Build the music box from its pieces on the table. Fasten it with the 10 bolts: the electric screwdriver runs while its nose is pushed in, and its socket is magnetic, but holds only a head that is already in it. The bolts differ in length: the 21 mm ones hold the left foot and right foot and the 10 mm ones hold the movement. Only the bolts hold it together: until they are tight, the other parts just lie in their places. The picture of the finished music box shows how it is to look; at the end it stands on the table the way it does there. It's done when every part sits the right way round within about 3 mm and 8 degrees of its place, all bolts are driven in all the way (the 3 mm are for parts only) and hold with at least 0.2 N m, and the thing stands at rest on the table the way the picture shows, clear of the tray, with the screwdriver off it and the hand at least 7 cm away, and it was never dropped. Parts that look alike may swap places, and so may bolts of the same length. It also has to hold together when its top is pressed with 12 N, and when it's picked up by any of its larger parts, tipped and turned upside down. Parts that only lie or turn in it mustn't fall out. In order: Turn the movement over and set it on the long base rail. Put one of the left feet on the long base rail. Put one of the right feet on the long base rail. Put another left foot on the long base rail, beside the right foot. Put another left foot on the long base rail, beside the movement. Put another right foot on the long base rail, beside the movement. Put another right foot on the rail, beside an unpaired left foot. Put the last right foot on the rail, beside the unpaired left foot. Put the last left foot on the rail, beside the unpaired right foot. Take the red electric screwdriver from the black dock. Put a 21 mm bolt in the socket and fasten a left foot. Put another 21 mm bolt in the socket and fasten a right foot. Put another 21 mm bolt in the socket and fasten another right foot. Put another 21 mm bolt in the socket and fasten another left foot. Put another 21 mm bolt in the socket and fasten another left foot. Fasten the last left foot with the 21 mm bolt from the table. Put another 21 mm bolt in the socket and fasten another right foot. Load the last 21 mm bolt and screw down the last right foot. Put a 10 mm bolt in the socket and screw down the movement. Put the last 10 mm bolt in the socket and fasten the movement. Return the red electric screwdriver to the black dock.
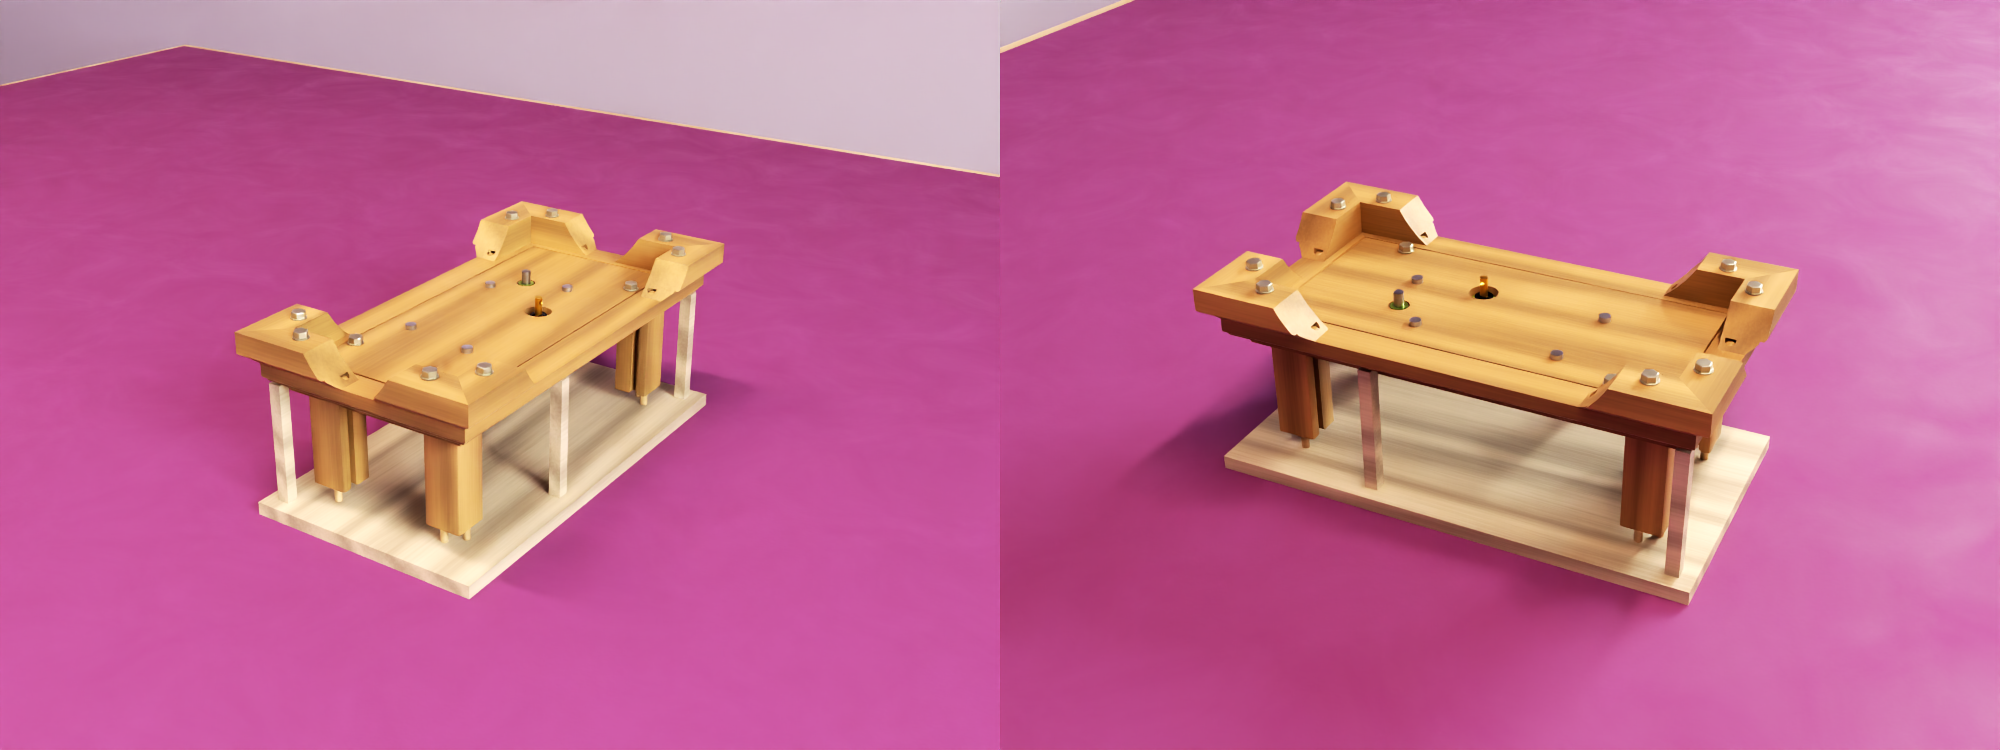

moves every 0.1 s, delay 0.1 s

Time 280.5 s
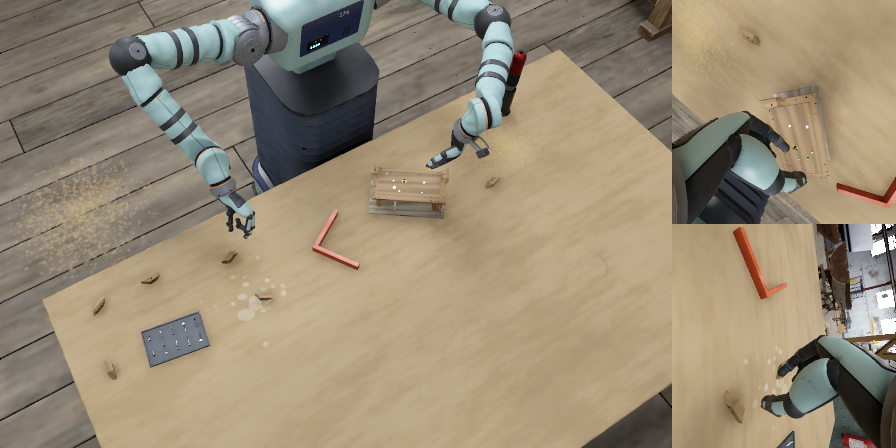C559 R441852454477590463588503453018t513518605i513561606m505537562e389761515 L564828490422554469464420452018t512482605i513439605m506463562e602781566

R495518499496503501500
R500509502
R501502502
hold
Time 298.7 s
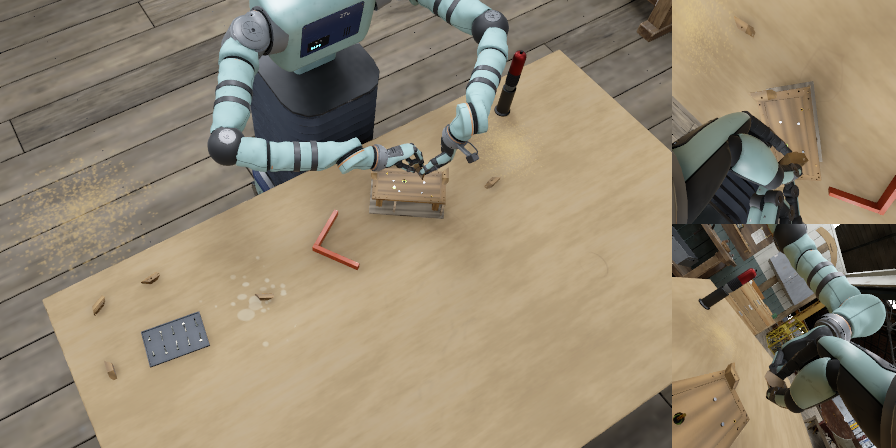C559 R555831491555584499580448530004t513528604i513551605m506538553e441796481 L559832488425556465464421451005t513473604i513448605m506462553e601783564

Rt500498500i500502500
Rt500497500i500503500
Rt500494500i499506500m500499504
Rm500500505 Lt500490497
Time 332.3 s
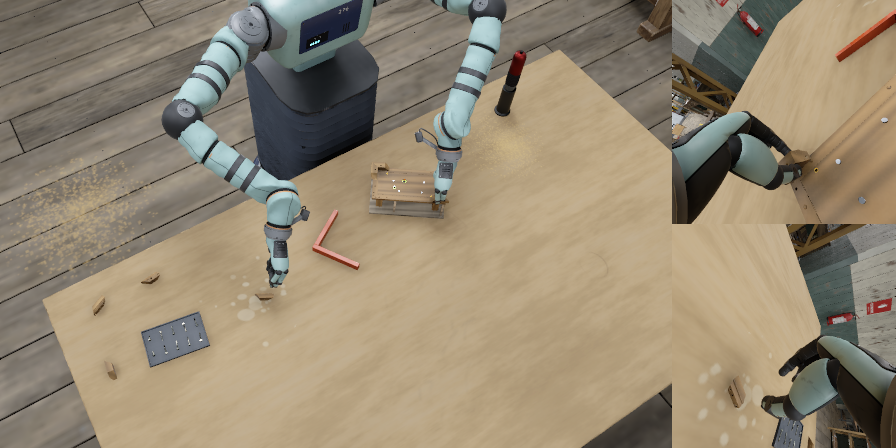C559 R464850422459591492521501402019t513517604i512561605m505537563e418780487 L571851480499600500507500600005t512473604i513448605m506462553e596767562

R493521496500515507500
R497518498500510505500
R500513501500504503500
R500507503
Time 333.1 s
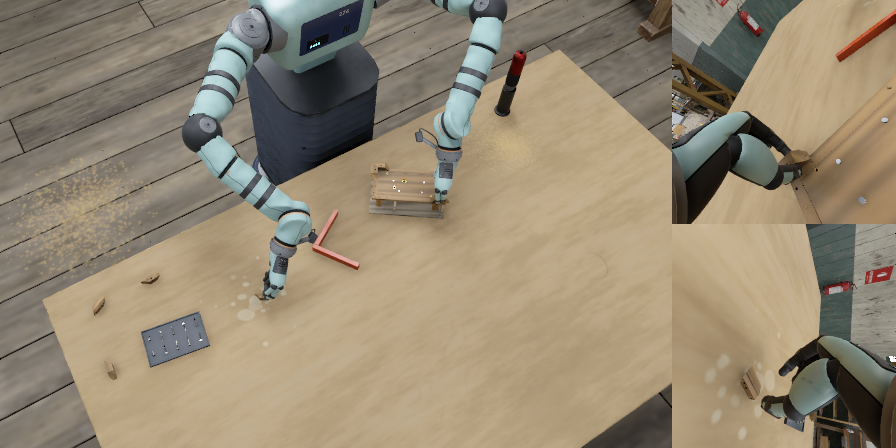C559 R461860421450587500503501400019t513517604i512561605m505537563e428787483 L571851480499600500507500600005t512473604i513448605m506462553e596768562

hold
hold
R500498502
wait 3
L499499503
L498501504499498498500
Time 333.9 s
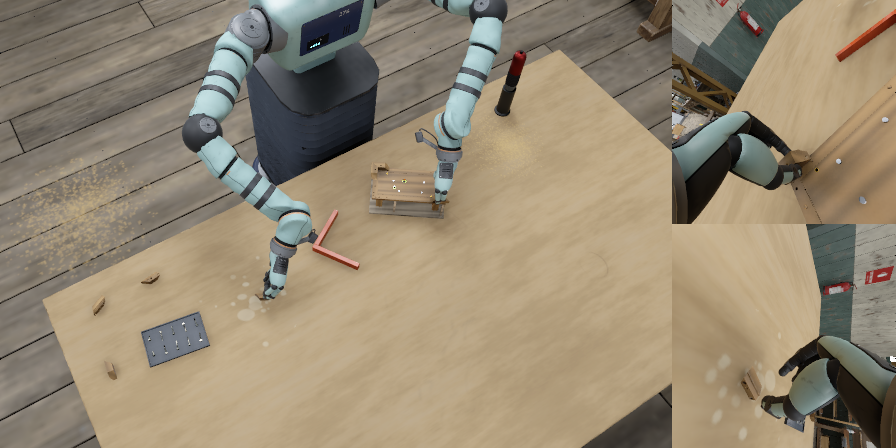C559 R462861421450587500503502400019t513517604i512561605m505537563e428787483 L571851480499600500507500600005t512473604i513448605m506462553e596768562

L498502504
L499501503499499499500
L500501502
hold
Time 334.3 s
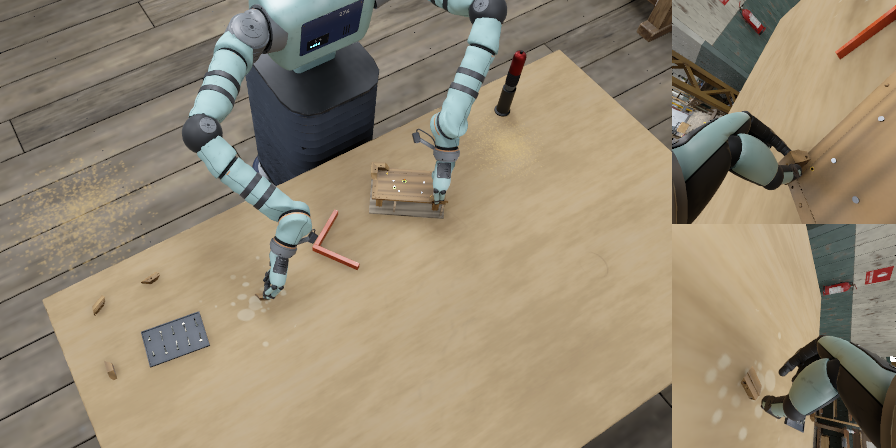C559 R461861421450587500503502400019t513517604i512561605m505537563e428787483 L571852481501600499505501600005t512473604i513448605m506462553e596768562

L500500501
L500500501
L500500501
L500501501
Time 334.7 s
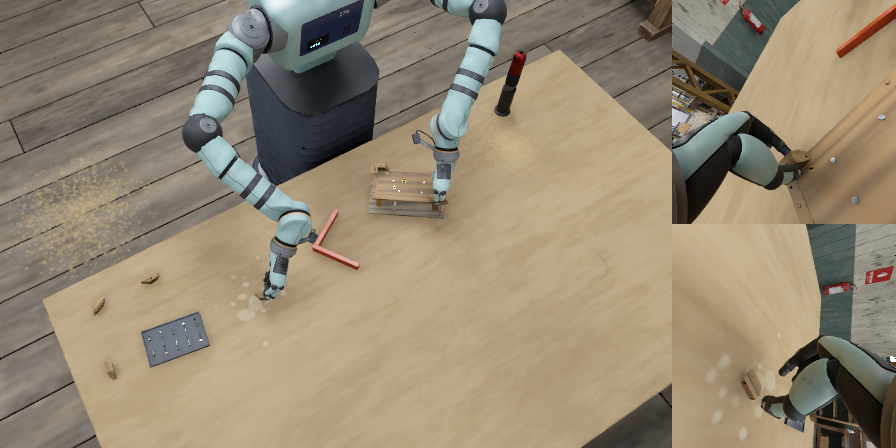C559 R462861421450587500503502400019t513517604i512561605m505537563e428787483 L571853480501600499505501600005t512473604i513448605m506462553e596768562

hold
L501500502
hold
L500501501
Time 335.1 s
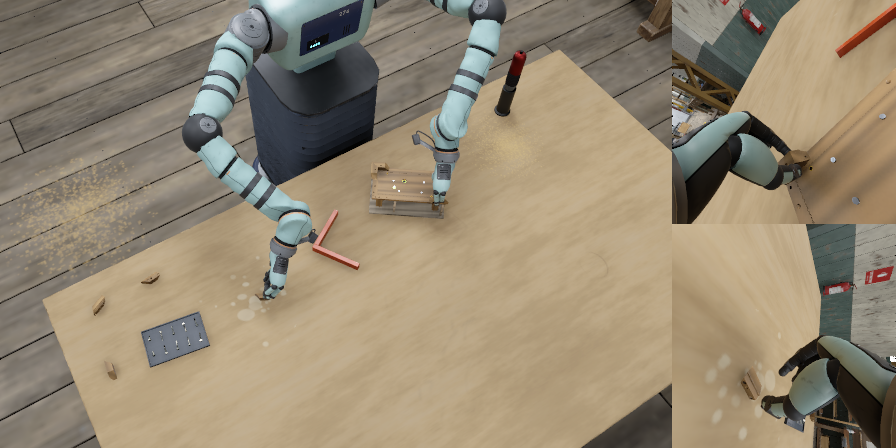C559 R462860421450587500503501400019t513517604i512561605m505537563e428787483 L571853480501600498505501600005t512473604i513448605m506462553e596769562

L499501501
L500501502
L500502502t502491497
R500498501500501500500 L500502501
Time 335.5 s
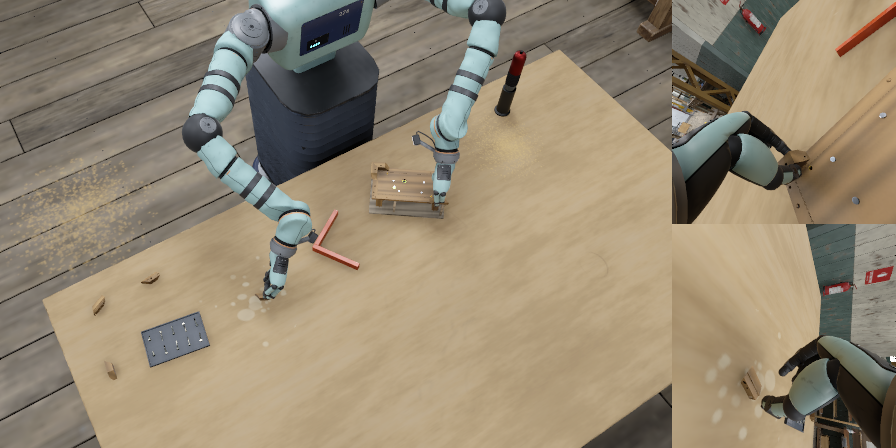C559 R462860421450587500503501400019t513517604i512561605m505537563e428787483 L571853480501600498505502600005t512473604i513448605m506462553e596769561

R500498501500500500500 L500499501
L500498502
hold
hold
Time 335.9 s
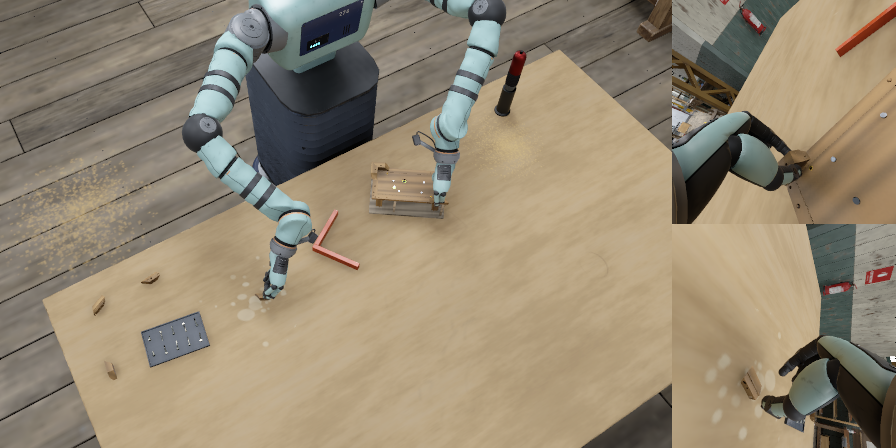C559 R461861421450587500503502400019t513517604i512561605m505537563e428787483 L571853480501600499505501600005t512473604i513449605m506462553e596769561

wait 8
Lt502492498i501507498
Lt501497499i501503499
Lt500501500i500499500
Li500499500
Lt500502500i500498500
Lt500502500i500498500
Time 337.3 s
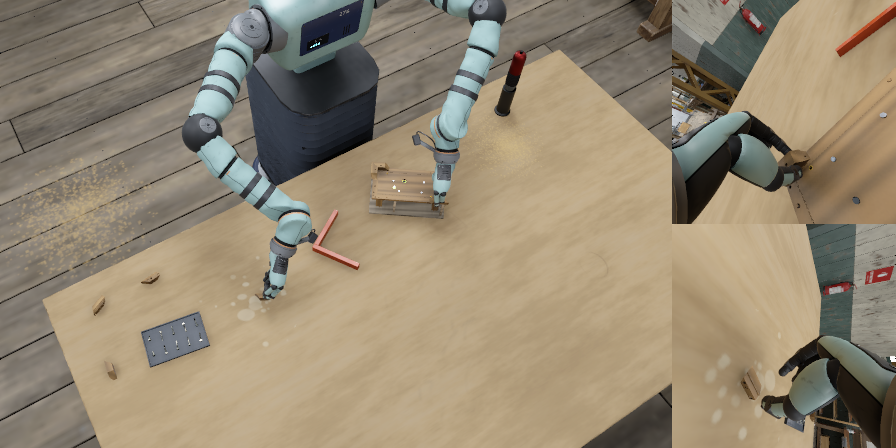C559 R461860421450587500503502400019t513517604i512561605m505537563e428787483 L571853480501600499505501600008t512475604i513447605m506462553e596769561

Lt500503500i500497500
Lt500503500i500497500m500501502
Lm500500505
Lt501502500i500498500m500500505
Lm500500505
L500494502
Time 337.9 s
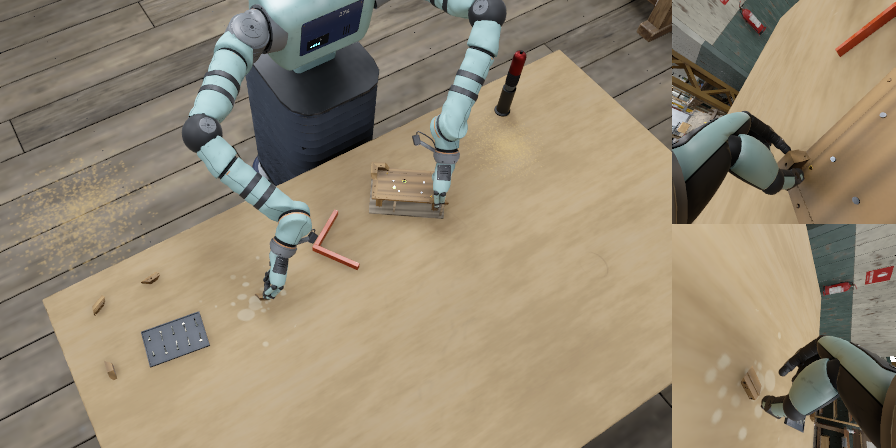C559 R461860421450587500503502400019t513517604i512561605m505537563e428787483 L571853480501600498505501600013t512478604i513443605m506462557e596769561

L500489502
L500486502m500500502
L499486502
L499491501
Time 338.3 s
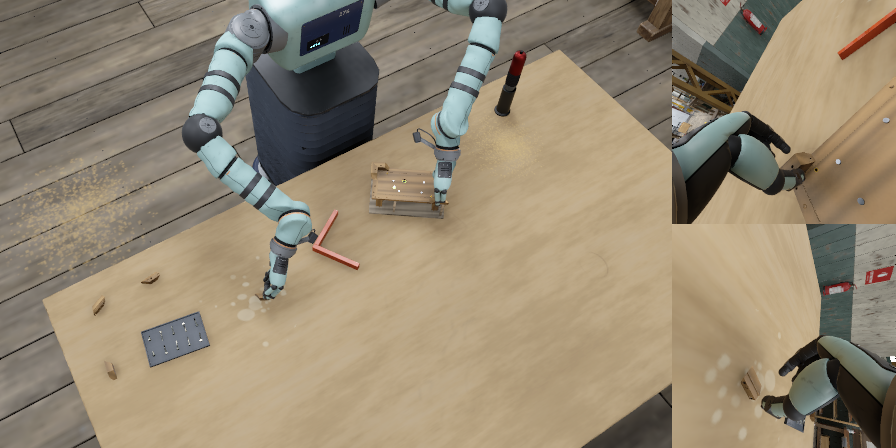C559 R461860421450587500503502400019t513517604i512561605m505537563e428787483 L571850480501600498505502600014t513479604i513442605m506463560e596767562

Lm500500501
hold
hold
Lm500501501
L500498502
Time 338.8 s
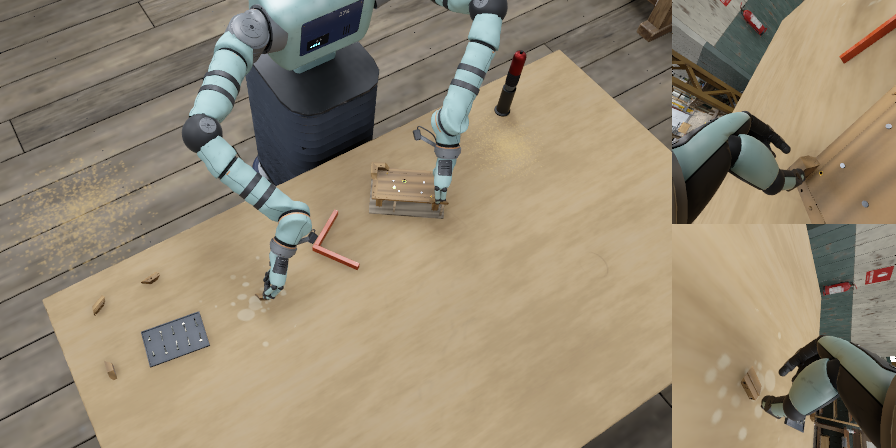C559 R461860421450587500503502400019t513517604i512561605m505537563e428787483 L571848480501600498505501600014t513479604i513442605m506464562e596765562

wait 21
R501501501
R501509501
R501514501499501500500
R500515501 L500499502
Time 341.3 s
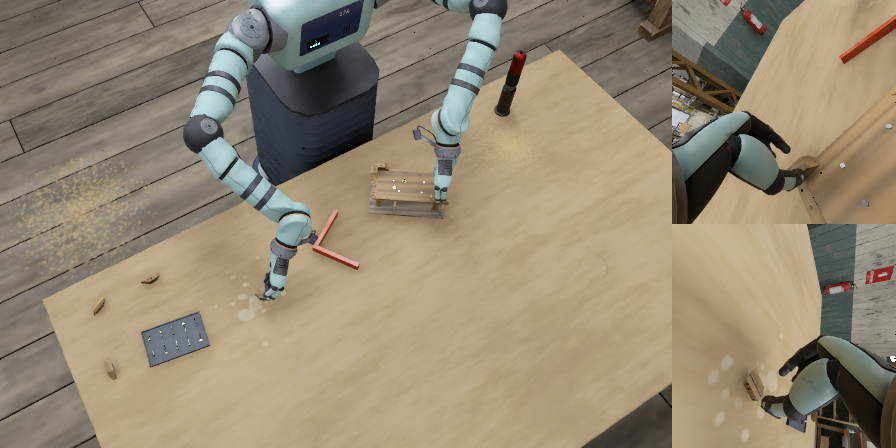C559 R462863420450587500503502400019t513517604i512561605m505537563e429788483 L571848480501600498505501600014t513479604i513442605m506464562e596765562

R501513501
R501512501
R500509501500500500500
R500503502
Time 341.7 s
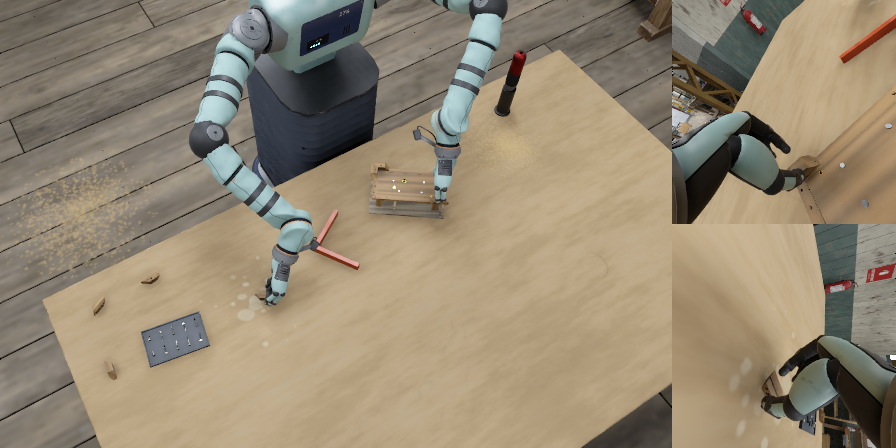C559 R462870420450587500502501400019t513517604i512561605m505537563e431793482 L571848480501600498505501600014t513479604i513442605m506464562e596765562

R500499502
hold
Rt500501500i500499500
Rt500506500i500493500
Rt500511500i501489500
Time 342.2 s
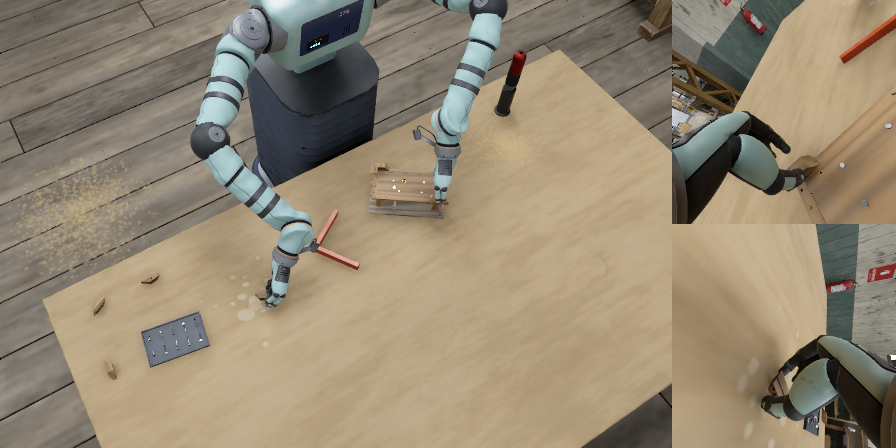C559 R462871420450587500502501400018t513518604i512561605m505537563e431793482 L571848480501600498505501600014t513479604i513442605m506464562e596765562

Rt500510500i501489500
Rt500501500i500498500
Rt501504499i501495498m500500498
Rt501508498i502491497m500500497
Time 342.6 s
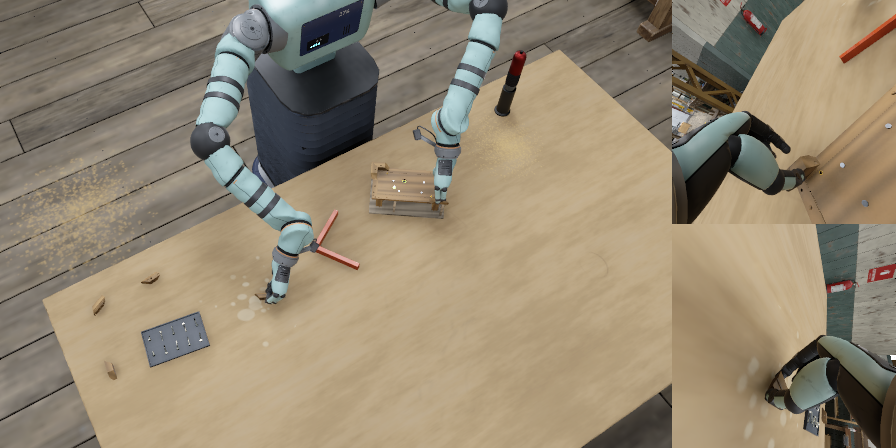C559 R462871420450587500502501400006t513526604i513552605m505537563e431793482 L571848480501600498505501600014t513479604i513442605m506464562e596765562

Rt501510497i502490497
Rm500500497
Rm500500497
hold
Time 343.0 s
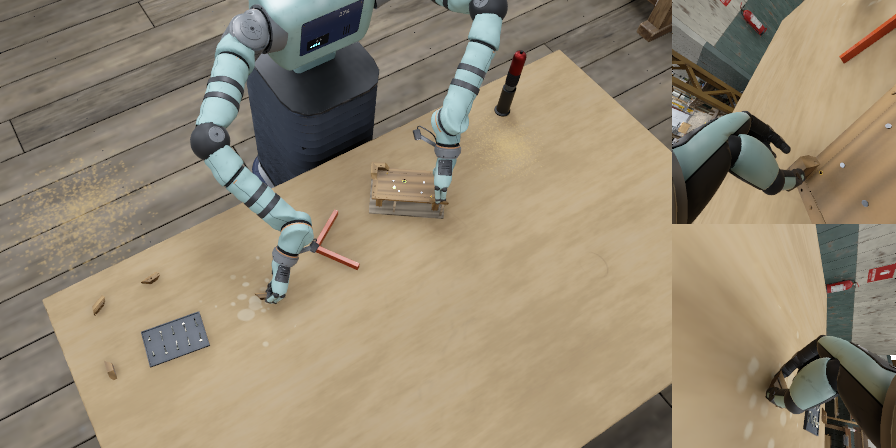C559 R462871420450587500502501400003t513528604i514550605m506537559e431793482 L571848480501600498505501600014t513479604i513442605m506464562e596765562

Rm500500497
hold
Rm500500498
Rm500500498
Rm500500498
Rt501508498
R500497501m500501498 L500498502t500501500i500499500
R500490501 L497492506498502501500
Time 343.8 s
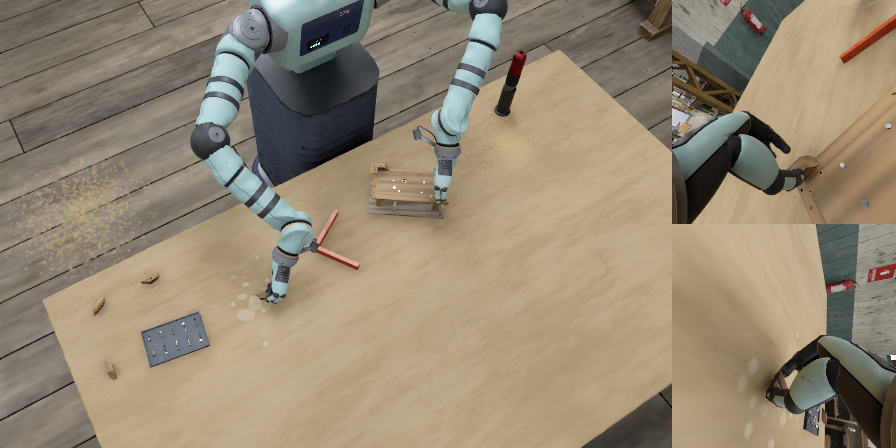C559 R462871420450587500502501400003t513528604i514550605m506537554e431793482 L571848480501600498505501600014t513479604i513442605m506464562e596765562

R500482501 L493484510496504503500
R501478503500495497500 L489476514493506505500
R502478506499490494500 L487472517491508507500t500501500i500499500
R505478509499486493500 L487471518490510508500
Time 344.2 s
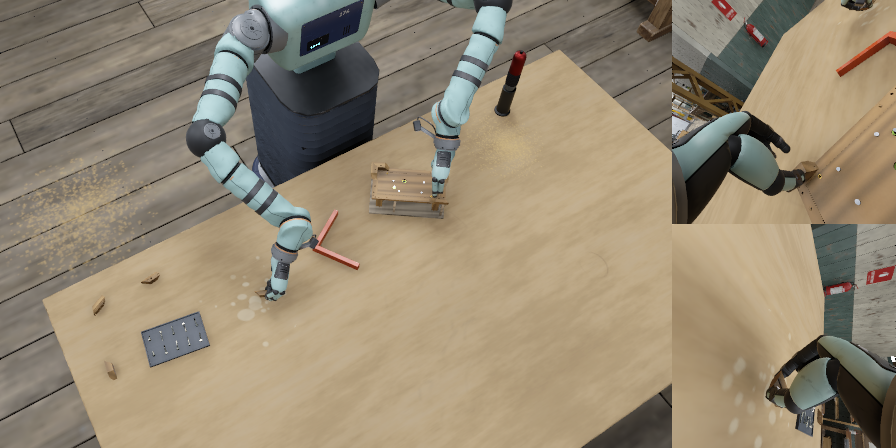C559 R462865420452587499505501400004t513528604i514550605m506538552e428790483 L568842483497600492511508599015t513480604i513441605m506464562e600762567

R507480511499484492500 L487472518489511508500t500502500
R509482513499484491500 L487474516489511509500
R511483515499484491500 L488475515489511509500i500499500
R512484517499483491500 L488476515489511509500
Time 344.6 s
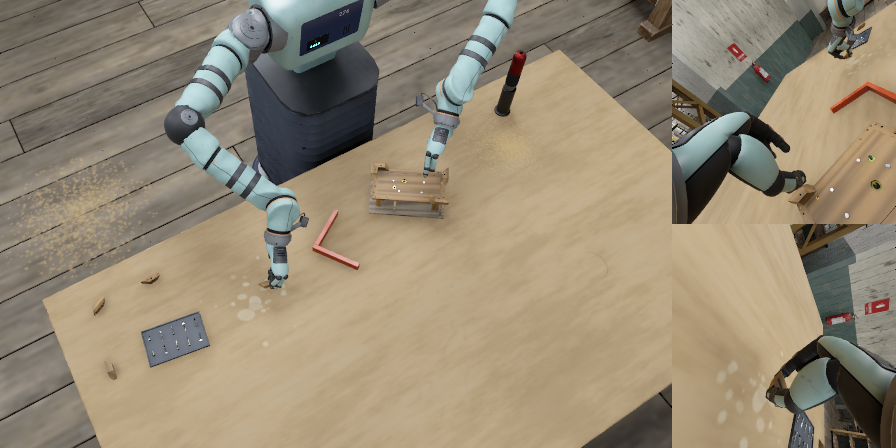C559 R465857424464592487527497404004t513528604i514550605m506538552e417783487 L562830489483596478524526594017t513481604i513440605m506464562e609762579

R513484518499483491500 L488476516489511509500t500501501
R514484519499484491500e486488509 L487476517489511509500
R515485520499484491500 L487475517489511509500
R516486520499483491500 L487474518489510508500
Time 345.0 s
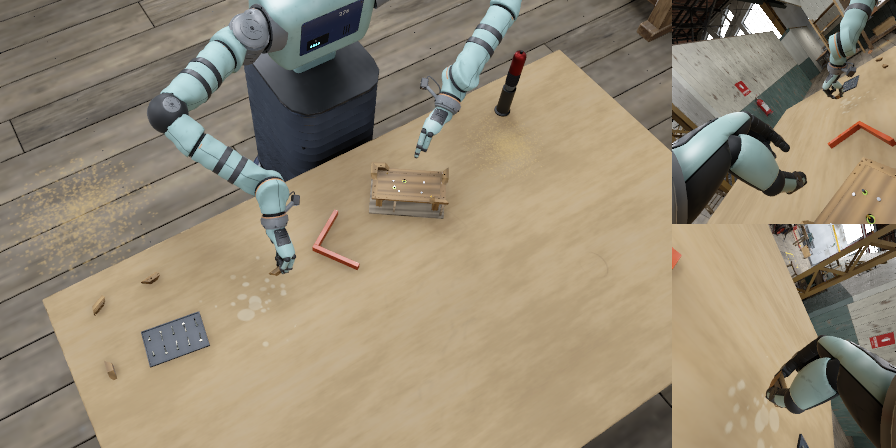C559 R472851431481596478550490414003t513528604i514550605m506538552e408778491 L556819495467588467534544583019t513483604i513439605m506464562e614765588

R516487520500483491500t502508498 L487475518490509508500
R517486521500483491500 L488478515493508507500
R517486522499483491500 L490483511495506505500
R517486522499483491500 L494489507
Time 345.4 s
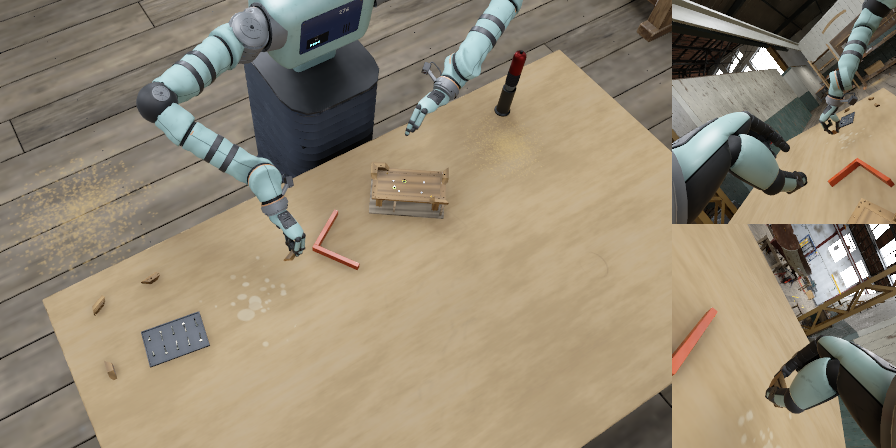C559 R480845440499597474568481429003t514528604i514549605m506538552e403775495 L550808502453579460539559571019t513483605i513439605m506464562e617766595

R519486523499483491500
R519487523499484491500
R519488523499484491500
R519487524499483491500 L499499501
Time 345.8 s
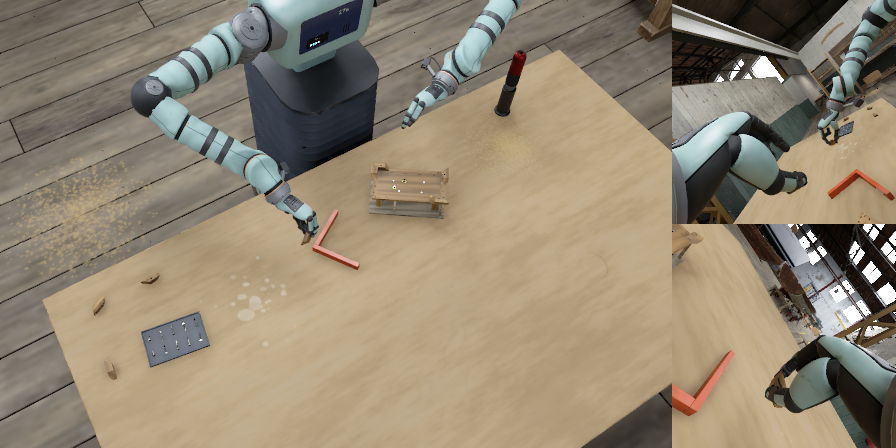C559 R488840449518595474580470449003t514528604i514549605m506538552e400774498 L548805503450577460539561569019t513483605i513439605m506464562e617766596

R520487524499483491500
R521487524500483490500
R521487524500483490500
R520487524499483491500
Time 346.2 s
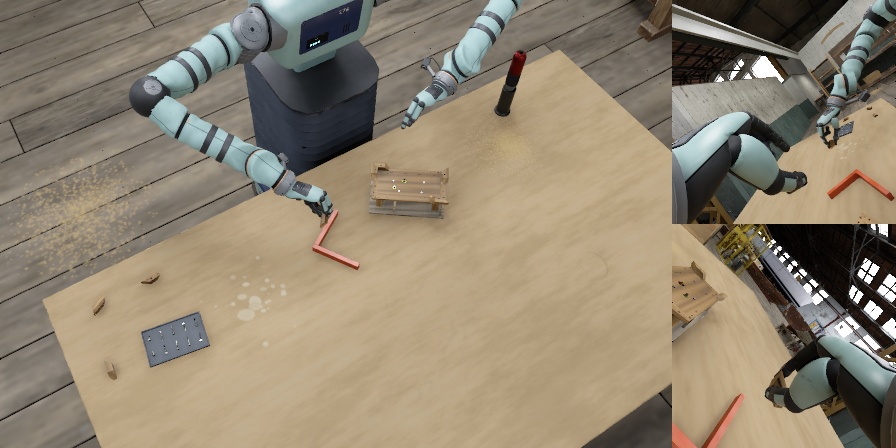C559 R498834459537591480586458470003t514528604i514549605m506538552e399774498 L548805503450577460539561569019t513483605i513439605m506464562e617766596

R521486525499483491500t500508497
R523486526499483491500
R524486526499483491500
R524486527499483491500
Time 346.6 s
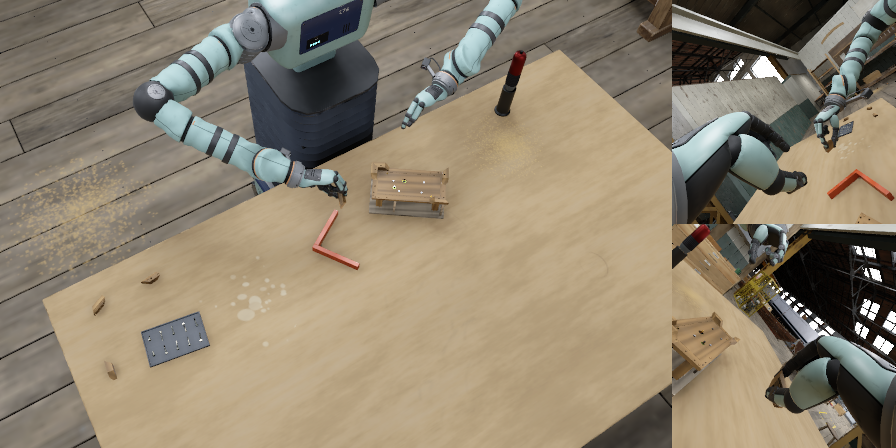C559 R508829470553584490584447494003t514528604i514549605m506538552e401776496 L548805503450577460539561569019t513483605i513439605m506464562e617766596

R524486527499484491500t501508498
R524486527499484491500
R525485527499483491500
R527484528499483491500
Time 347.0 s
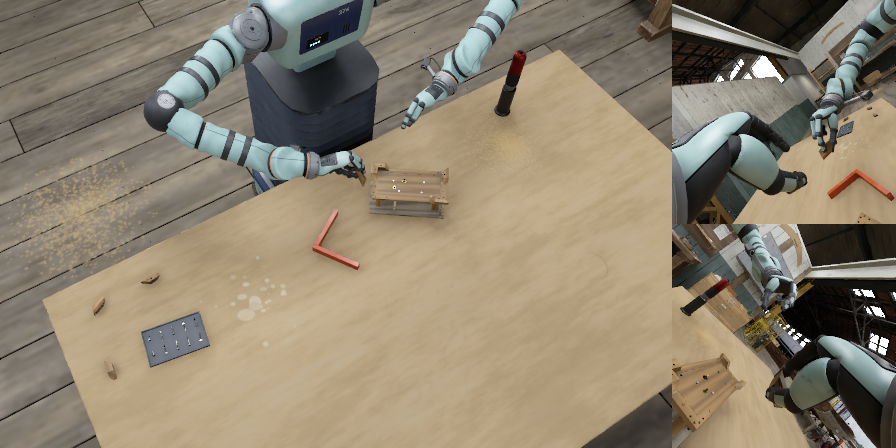C559 R519823482564577503575436515003t514528604i514549605m506538552e408780492 L548805503450577460539561569019t513483605i513439605m506464562e617766596

R528484530499484491500
R528483530499485492500
R526482529499485492500
R521484524499488493500
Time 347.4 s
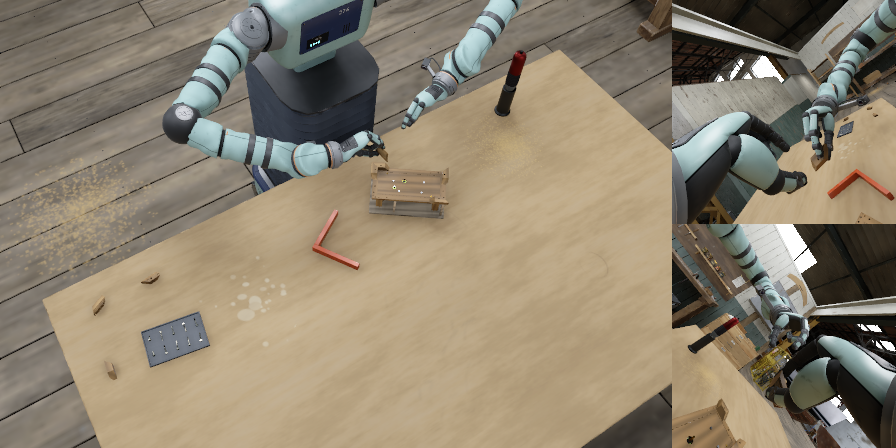C559 R532816494571568519560428533003t514528604i514549605m506538552e419783486 L548806503450577460539561569019t513483605i513439605m506464562e617766596

R515488519500491495500
R508493511
R502497504500499499500
hold
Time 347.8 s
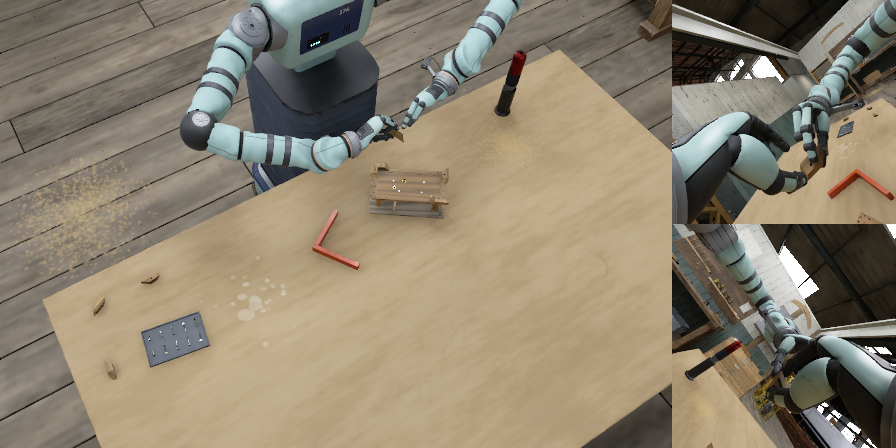C559 R539811502572563528550424542003t514528604i514549605m506538552e427785483 L549805503450577460539561569019t513483605i513439605m506464562e617766596

R499498501
hold
hold
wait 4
L498501501499500501500t500499500i500501500
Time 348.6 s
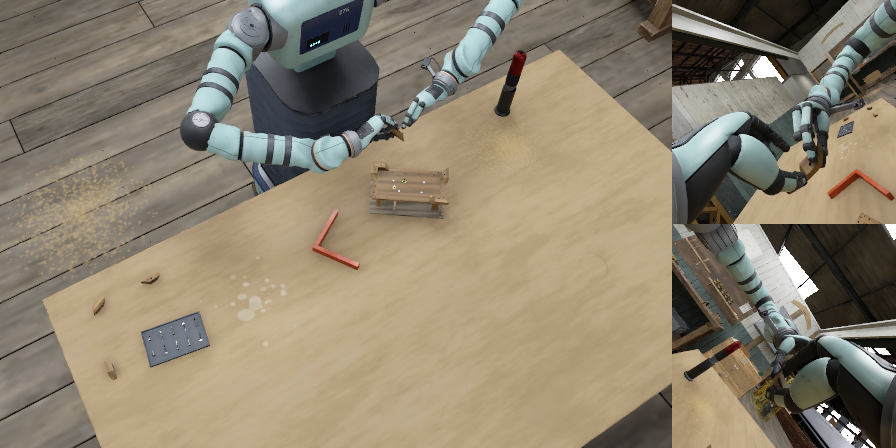C559 R539811503573563528549424542003t514528604i514549605m506538552e427785483 L548805503450577460539561569019t513483605i513439605m506464562e617766596

L495505500497498503500
L495507499495496504500t500498500
L496508499496496505500t500494499i500504500m500500499
L496508499497497504500t500499500i500501500m499500500
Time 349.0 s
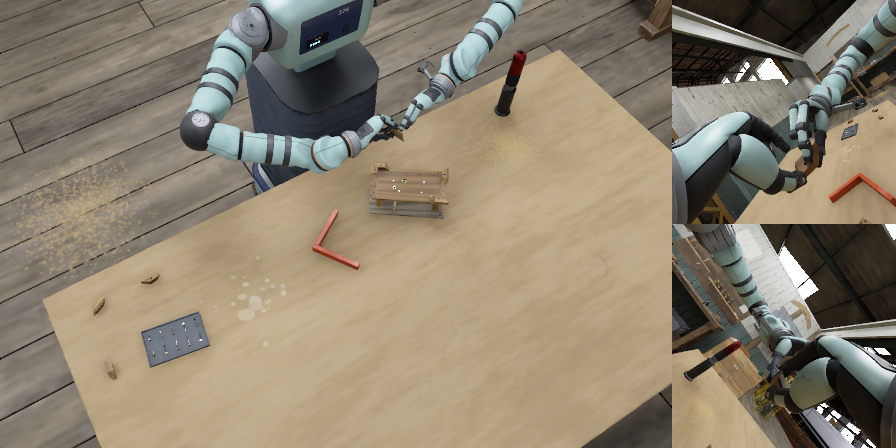C559 R539811502573563528550424542003t514528604i514549605m506538552e427785483 L547808503449574456535565567017t513482605i513440605m506464562e619778597

L495508497498498502500t500501500
Ri500492497 L495506496m500500501
L496502498
hold
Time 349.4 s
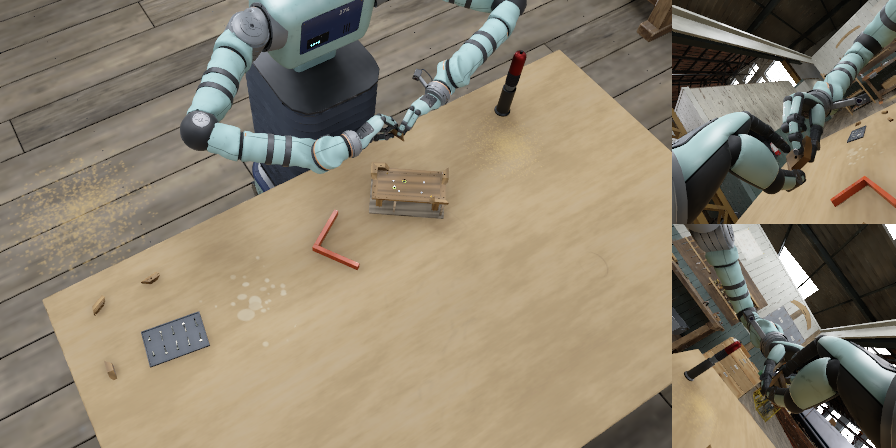C559 R539811503573563528550424542003t514528604i514549605m506538552e427785483 L545811501447570452530568567016t513481605i513441605m505464562e619791596

hold
hold
Lt500495500i499503500
Lt500489500i500509500
Lt500497500i500502500
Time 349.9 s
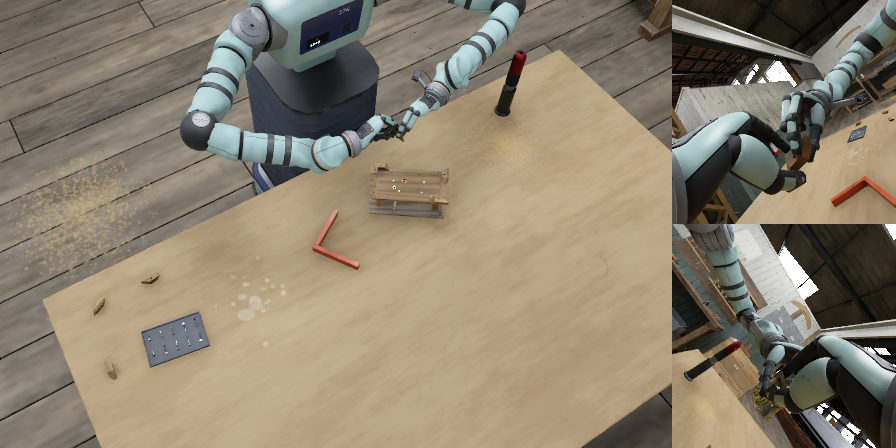C559 R539811503573563528550424542003t514528604i513549605m506538552e427785483 L545812501447570452530568567015t513480605i513441605m505464563e619791596

Lt501493498i501506498m500500498
Lt501489497i501510497m500500497
Li501511497
Lm500500497
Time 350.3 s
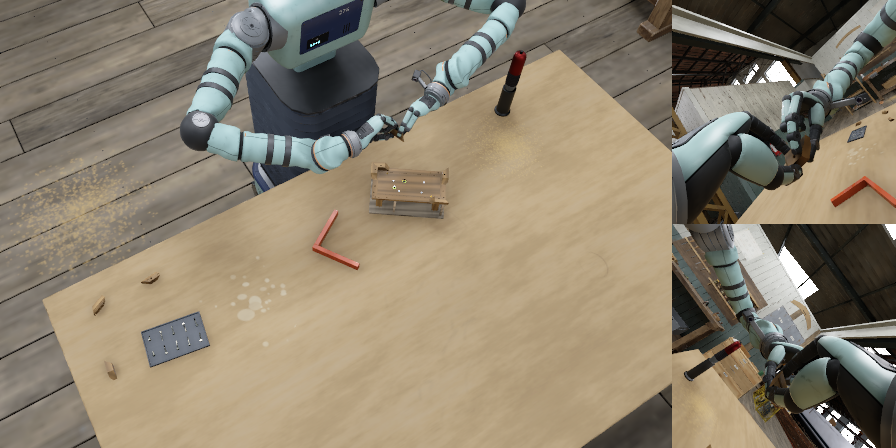C559 R539811503573563528549424542003t514528604i513549605m506538552e427785483 L545812501447570452530568567005t513473604i513447604m505464561e619791596

Lt501490497m500500497
hold
Rt500508498 Lm500500497
hold
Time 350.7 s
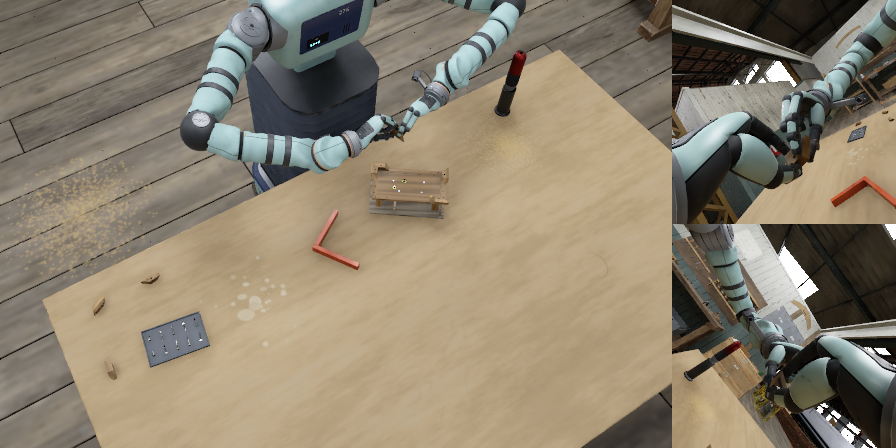C559 R539811503573563528550424542003t514528604i513549605m506538552e427785483 L545812501447570452530568567004t513473604i513448605m506464558e619791596

Lm500500497
hold
Lm500499498
hold
Lm500499499
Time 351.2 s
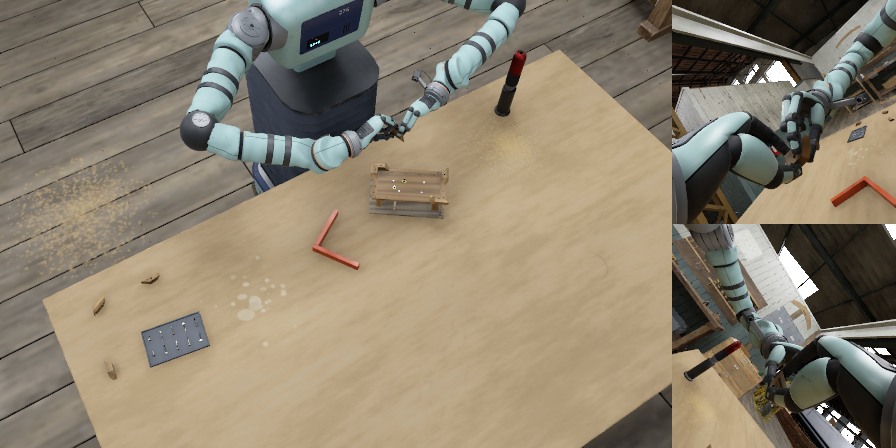C559 R539811503573563528550424542003t514528604i513549605m506538552e427785483 L545812501447570452530568567005t513473604i513448605m506463553e619791596

hold
hold
hold
hold
hold
Lt500491497
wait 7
